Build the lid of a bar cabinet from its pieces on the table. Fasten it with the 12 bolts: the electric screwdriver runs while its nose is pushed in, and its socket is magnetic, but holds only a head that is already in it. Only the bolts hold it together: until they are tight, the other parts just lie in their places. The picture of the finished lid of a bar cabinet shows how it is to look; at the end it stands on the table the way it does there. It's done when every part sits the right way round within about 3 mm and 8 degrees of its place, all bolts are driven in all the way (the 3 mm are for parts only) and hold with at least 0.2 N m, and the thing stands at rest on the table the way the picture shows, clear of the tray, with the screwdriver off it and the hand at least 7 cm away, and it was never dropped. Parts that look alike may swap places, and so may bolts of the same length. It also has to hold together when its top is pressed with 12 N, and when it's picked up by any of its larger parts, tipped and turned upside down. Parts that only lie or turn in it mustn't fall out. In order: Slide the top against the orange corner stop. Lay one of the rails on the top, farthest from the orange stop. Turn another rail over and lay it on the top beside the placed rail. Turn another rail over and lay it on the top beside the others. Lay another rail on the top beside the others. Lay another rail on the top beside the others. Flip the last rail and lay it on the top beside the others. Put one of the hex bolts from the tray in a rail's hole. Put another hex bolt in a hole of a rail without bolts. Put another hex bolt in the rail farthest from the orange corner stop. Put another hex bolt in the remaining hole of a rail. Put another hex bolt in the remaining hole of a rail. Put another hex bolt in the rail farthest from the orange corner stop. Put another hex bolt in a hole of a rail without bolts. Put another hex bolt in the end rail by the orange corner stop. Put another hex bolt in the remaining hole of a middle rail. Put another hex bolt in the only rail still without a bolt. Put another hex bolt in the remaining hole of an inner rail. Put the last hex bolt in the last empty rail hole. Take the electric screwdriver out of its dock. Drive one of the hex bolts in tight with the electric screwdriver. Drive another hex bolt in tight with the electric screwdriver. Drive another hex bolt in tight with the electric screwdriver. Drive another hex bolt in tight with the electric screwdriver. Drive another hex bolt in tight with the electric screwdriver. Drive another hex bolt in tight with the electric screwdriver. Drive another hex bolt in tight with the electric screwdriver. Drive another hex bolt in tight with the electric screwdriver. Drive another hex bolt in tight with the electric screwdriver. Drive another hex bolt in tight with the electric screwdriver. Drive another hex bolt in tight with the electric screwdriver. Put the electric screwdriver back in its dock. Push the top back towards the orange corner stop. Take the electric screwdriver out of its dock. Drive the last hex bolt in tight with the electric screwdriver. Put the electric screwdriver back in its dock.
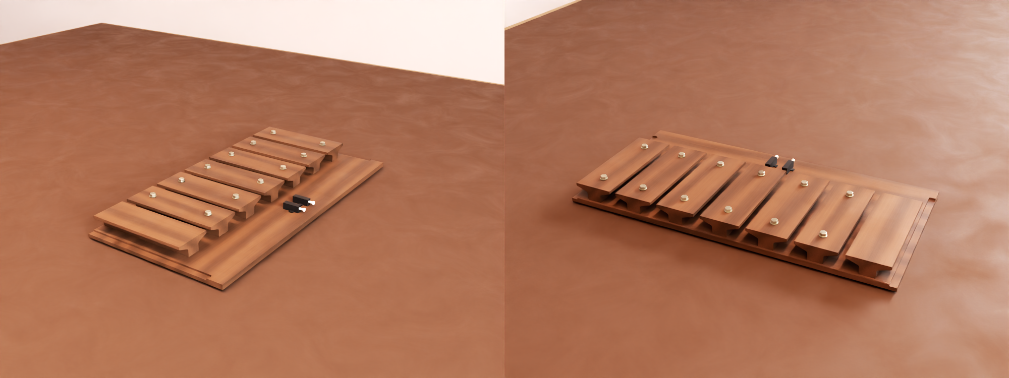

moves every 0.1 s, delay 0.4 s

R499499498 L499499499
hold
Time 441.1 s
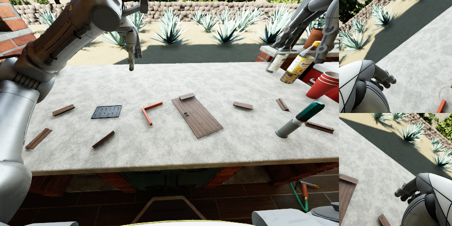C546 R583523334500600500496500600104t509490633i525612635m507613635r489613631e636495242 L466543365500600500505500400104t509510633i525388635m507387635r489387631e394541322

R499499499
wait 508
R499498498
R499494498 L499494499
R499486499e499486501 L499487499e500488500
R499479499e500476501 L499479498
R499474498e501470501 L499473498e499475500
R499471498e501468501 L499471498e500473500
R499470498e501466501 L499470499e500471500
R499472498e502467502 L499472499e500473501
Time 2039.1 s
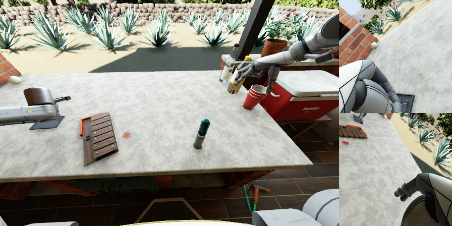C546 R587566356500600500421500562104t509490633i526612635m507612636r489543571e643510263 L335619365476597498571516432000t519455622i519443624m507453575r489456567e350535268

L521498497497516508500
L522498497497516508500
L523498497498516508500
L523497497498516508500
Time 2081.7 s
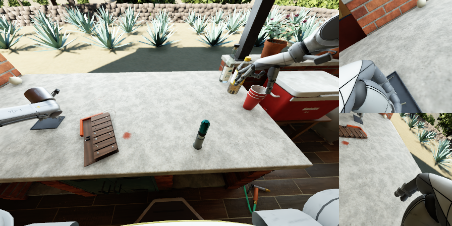C546 R587567356500600500421500562104t509490633i526612635m507612636r489543571e643509263 L320629367495599515600505498000t519456622i520444624m507453574r489455566e351550274

L521493498497516507500t499498499m500500501
L521496497497516507500t499499499
L521494498497516508500t499499499
L520495497497516508500t499499500
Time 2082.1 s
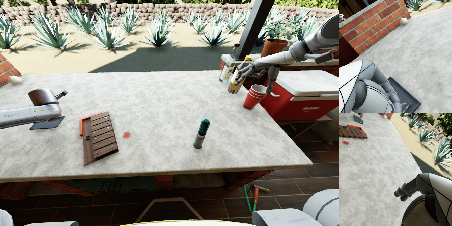C546 R587566356500600500421500562104t509490633i526612635m507612636r489543571e643509263 L327625366487598513596515478000t519456622i520444624m507453575r489456567e349545270

L520495497497516508500t499499500
L520495497497515508500t499499500
L520495496497515508500t499499499
L521495496497516508500t499499499
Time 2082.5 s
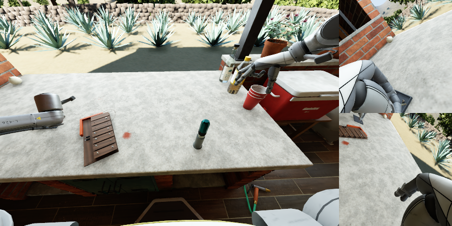C546 R587566356500600500421500561104t509490633i526612635m507612636r489543571e643509263 L336622366478597512586525455000t519456622i520444624m507453576r489456567e349544267

L521495496498516508500t499499500
L521495496498515508500t499499500
L520496496497515508500t499499500
L520498496497516508500t499498500e500496498
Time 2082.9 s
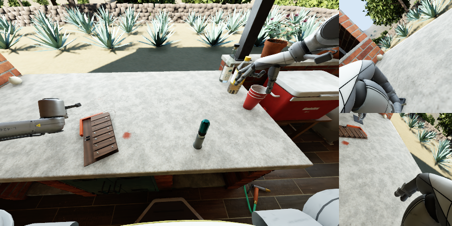C546 R587566356500600500421500561104t509490633i526612635m507612636r489543571e643509263 L345620365468594514566533433000t519456622i520444624m507453576r489456567e348543264

L519498496497516509500t499499500
L520497496497515509500t499498499i500502499
L520497496497515509500t499499499
L519498496498516509500t499498499
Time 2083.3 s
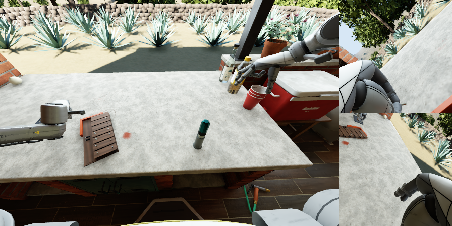C546 R587566356500600500421500561104t509490633i526612635m507612636r489543571e643509263 L354618363460589519544537418000t519456622i520444624m507453576r489456567e347542262

L519498496498516508500t499498500
L520499496498515508500t499498500
L520499496498515509500t499498500
L520499496498516509500t499498499
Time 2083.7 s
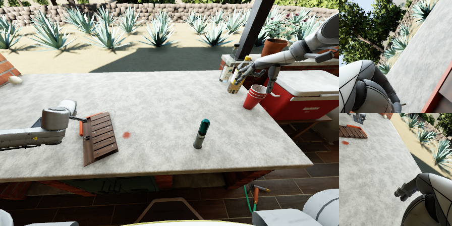C546 R587566356500600500421500562104t509490633i526612635m507612636r489543571e643509263 L363617362452584526517538409000t519456622i520444624m507453576r489456567e347541261

L519499496499516509500t499498499
L519500496499515509500t499498499
L519501496499515509500t499498499
L520501496499515510500t499498499e501499503
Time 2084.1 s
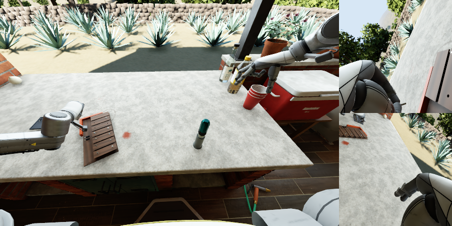C546 R587566356500600500421500561104t509490633i526612635m507612636r489543571e643509263 L371616361448578535490535407000t519456623i520444624m507453576r489456567e347541260

L520501496499515510500t499498499
L520501496499515509500t499498499
L519502496500515509500t499498499
L518501496500516509500t499498499
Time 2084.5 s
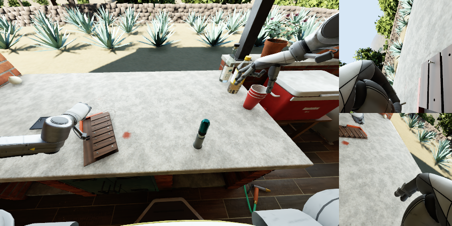C546 R587566356500600500421500562104t509490633i526612635m507612636r489543571e643509263 L380616360446571546464530412000t519456623i520444624m507453576r489456567e346541259

L518501496500516509500t499498499
L518502496501515509500t499498499
L518502496501515510500t499498499
L518503496501515510500t499498499
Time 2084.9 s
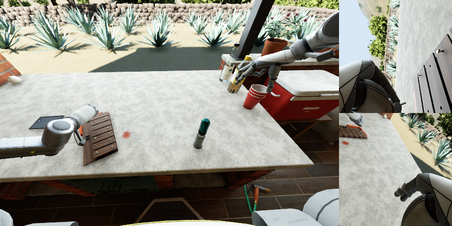C546 R587565356500600500421500561104t509490633i526612635m507612636r489543571e643509263 L389616359448563558441522423000t519456623i520444624m507453576r489456567e346540260

L518503496501515509500t499498499
L517504496501515509500t499498499e501499505
L515506496500514508500t499498499
L512510497500510506500t499498499
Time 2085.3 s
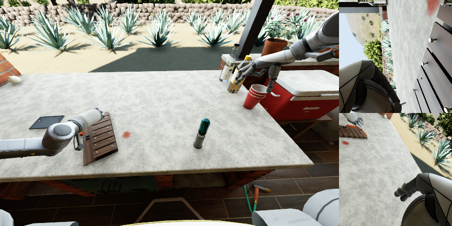C546 R587565356500600500421500562104t509490633i526612635m507612636r489543571e643509263 L396617358453556568424514437000t519456623i520444624m507453576r489456567e346541260

L508512498500506504500t499498499
L504510499500503502500t499498499
L501506499t499498499
L500503499t499498499
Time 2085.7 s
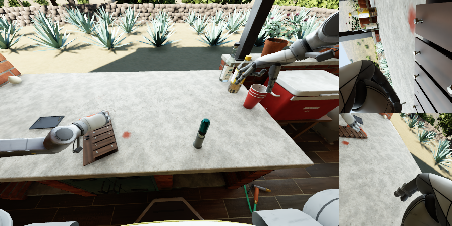C546 R587565356500600500421500562104t509490633i526612635m507612636r489543571e643509263 L403619357462549579411503455000t519456623i520444624m507453576r489456567e347541261

L501502499t499498499
Lt499498499
L500501499t499498499
L500501499t499498499
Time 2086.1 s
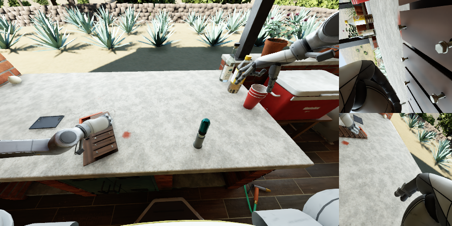C546 R587565356500600500421500562104t509490633i526612635m507612636r489543571e643509263 L406624357465547581408499460000t519456623i520444624m507453576r489456567e347544263

Lt499498499
Lt499498499
Lt499498499
Lt499498499
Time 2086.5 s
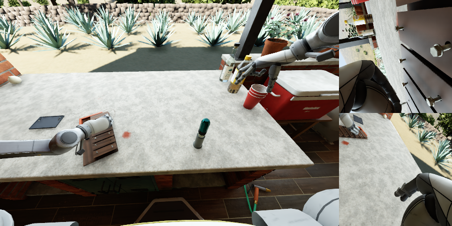C546 R587565356500600500421500562104t509490633i526612635m507612636r489543571e643509263 L406625357465547581408499460000t519456623i520444624m507453576r489456567e347545264

Lt499498499
L500500500t499498499
hold
L500499499
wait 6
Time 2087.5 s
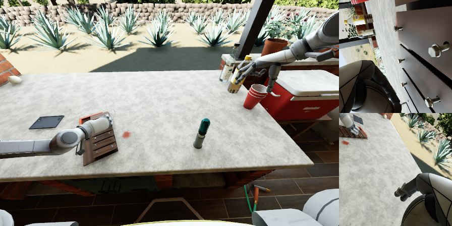C546 R587565356500600500421500562104t509490633i526612635m507612636r489543571e643509263 L406625357465547581408499460000t519456623i520444624m507453576r489456567e347545264

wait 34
L500500499501501500500
L501500499502501500500
L501501498504501501500
L501502498505501502500
L500502498505501502500
L500501499503501501500
L500501499502501500500
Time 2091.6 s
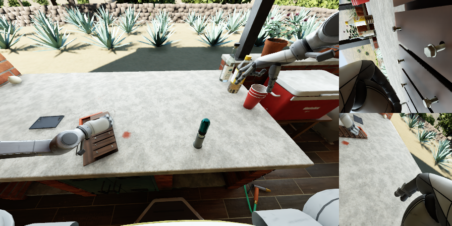C546 R587565356500600500421500562104t509490633i526612635m507612636r489543571e643509263 L406625357465545582408500461000t519456623i520444624m507453576r489456567e347546264

L501501499
hold
L500500500
hold
